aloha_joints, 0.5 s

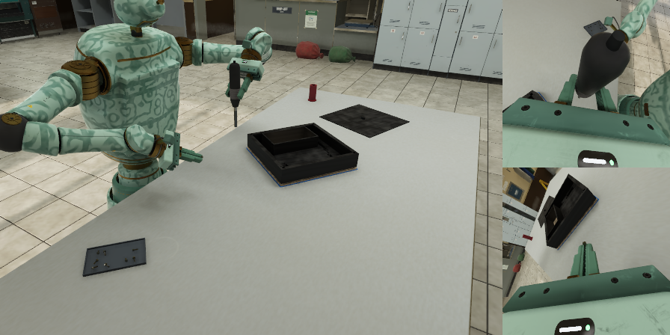R joints 88 73 -104 137 24 -22 -86, 455 -144 878, 54 70 -47, 47 -71 -52, 2. L joints 97 37 -66 105 131 -77 -3, 500 15 1052, 0 -76 -65, -100 1 0, 35. Torso joints 226. Base. Camera 1085 -910 1407, -43 75 -50, 87 49 0
[1.691, 0.646, -1.153, 1.828, 2.292, -1.347, -0.047, 0.32, 1.530, 1.279, -1.814, 2.388, 0.416, -0.379, -1.498, 0.01, 0.226, 0.000, 0.000, 0.000]

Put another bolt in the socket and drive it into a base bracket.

[1.691, 0.647, -1.151, 1.828, 2.294, -1.347, -0.048, 0.00, 1.230, 1.015, -1.590, 2.334, -0.218, -0.474, -1.537, 0.00, 0.226, 0.000, 0.000, -0.001]
